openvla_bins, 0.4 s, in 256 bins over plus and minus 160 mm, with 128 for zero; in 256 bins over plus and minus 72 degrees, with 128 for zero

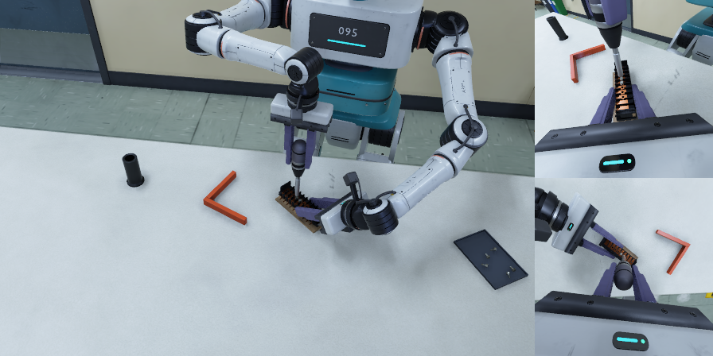R 75 -43 1173, 0 71 70, -94 -24 24, 35. L 102 74 1252, -52 -3 85, 77 -45 45, 38. Base. Camera 961, 0 -71 -70

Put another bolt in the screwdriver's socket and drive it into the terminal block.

129 125 125 128 128 128 51 128 128 129 128 128 128 128 128 128 128
